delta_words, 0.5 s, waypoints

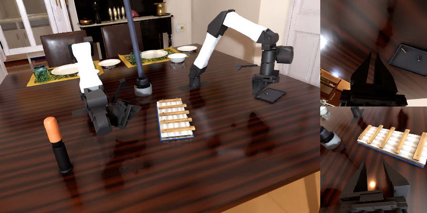R -134 444 873, 64 50 58, 66 3 -75, 45. L 417 482 1011, -7 97 -22, 71 20 67, 14. Camera 542, -3 46 89, 100 7 0

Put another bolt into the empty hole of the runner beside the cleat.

R right 0 tipaway 0 L right 90 down 15 away 75 tipaway 12 ccw 30 open 1
